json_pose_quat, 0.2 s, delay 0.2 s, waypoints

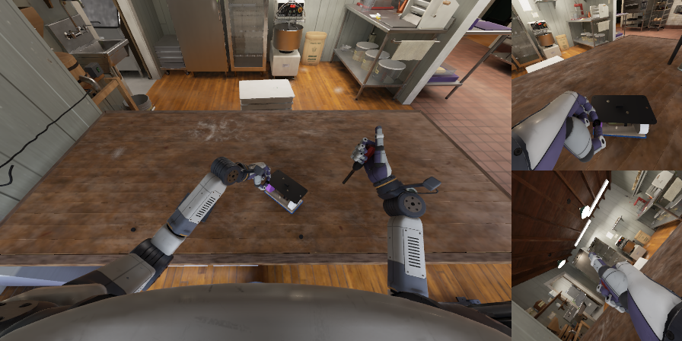R 513 -293 333, 44 87 21, 87 -48 16, 0, tips 68 94 80, 22 40 75, 5 33 61, -12 30 58, -27 40 69. L 504 -48 125, -17 -46 -87, -93 36 -1, 3, tips 18 -33 106, 18 -59 107, 7 -44 68, -10 -41 61, -21 -40 56. Base. Head 0 52. Camera 125 0 699, 61 0 -79, 0 -100 0
{"right": {"position": [0.513, -0.293, 0.333], "rotation": [0.353, -0.508, -0.371, -0.692], "gripper": 0.000, "thumb": [0.068, 0.094, 0.080], "index": [0.022, 0.040, 0.075], "middle": [0.005, 0.033, 0.061], "ring": [-0.012, 0.030, 0.058], "little": [-0.027, 0.040, 0.069]}, "left": {"position": [0.504, -0.048, 0.125], "rotation": [0.205, 0.545, -0.800, 0.146], "gripper": 0.003, "thumb": [0.018, -0.033, 0.106], "index": [0.018, -0.059, 0.107], "middle": [0.007, -0.044, 0.068], "ring": [-0.010, -0.041, 0.061], "little": [-0.021, -0.040, 0.056]}, "base": [0.000, 0.000, 0.000], "head": [-0.001, 0.909]}

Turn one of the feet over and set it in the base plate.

{"right": {"position": [0.512, -0.293, 0.334], "rotation": [0.352, -0.509, -0.372, -0.692], "thumb": [0.064, 0.096, 0.080], "index": [0.022, 0.041, 0.072], "middle": [0.005, 0.034, 0.058], "ring": [-0.012, 0.032, 0.055], "little": [-0.028, 0.042, 0.069]}, "left": {"position": [0.538, -0.059, 0.112], "rotation": [0.303, 0.573, -0.721, 0.243], "gripper": 0.001, "thumb": [0.017, -0.035, 0.106], "index": [0.019, -0.057, 0.105], "little": [-0.021, -0.040, 0.055]}, "head": [-0.002, 0.908]}
